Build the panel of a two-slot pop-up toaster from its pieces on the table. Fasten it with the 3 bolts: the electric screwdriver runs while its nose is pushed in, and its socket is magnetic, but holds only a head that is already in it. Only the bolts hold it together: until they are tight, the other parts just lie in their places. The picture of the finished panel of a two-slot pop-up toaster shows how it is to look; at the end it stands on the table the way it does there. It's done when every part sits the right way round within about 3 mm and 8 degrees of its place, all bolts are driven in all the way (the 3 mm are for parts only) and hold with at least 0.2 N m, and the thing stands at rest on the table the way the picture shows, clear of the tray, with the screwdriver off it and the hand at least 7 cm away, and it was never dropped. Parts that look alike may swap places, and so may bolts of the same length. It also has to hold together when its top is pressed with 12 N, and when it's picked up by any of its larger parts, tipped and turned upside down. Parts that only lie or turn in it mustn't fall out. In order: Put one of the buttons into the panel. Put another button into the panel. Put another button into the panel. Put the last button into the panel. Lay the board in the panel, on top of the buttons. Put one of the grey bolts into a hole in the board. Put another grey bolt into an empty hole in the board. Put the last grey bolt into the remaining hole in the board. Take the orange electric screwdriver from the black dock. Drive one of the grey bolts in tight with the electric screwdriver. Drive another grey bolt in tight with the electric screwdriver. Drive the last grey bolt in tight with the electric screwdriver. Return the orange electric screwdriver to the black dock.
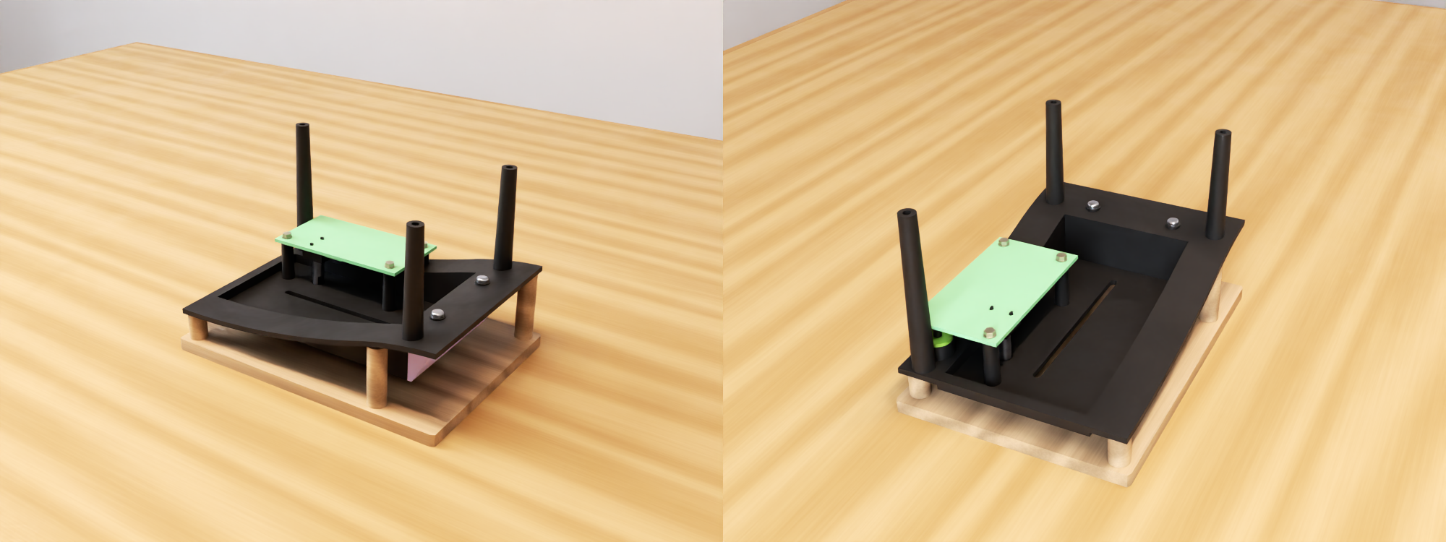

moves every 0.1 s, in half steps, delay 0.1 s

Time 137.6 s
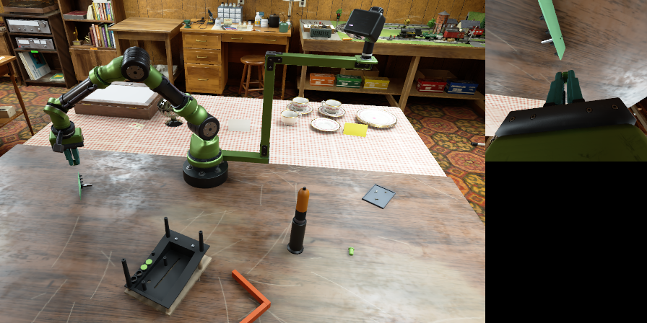C533 R358668503494599515406500467011e429573489

R559496445463504485500
R558498444462504487500
R556500443463504488500
R556502443463504488500
R558504442463504488500e514492507
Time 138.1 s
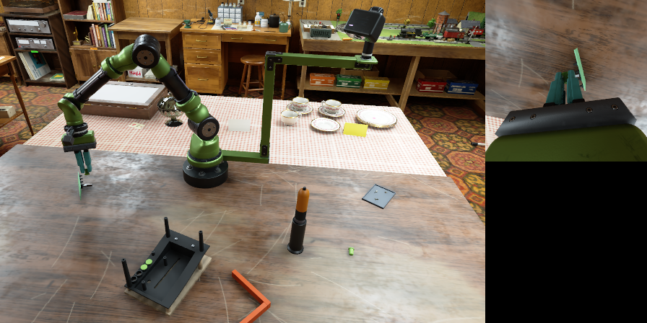C533 R374667488506598481405500470011e435567497

R559506440462504490500
R556506439462504490500e504498500
R554510442463504488500e498502495
R556514443462504490500
R558522442462504490500e481512493
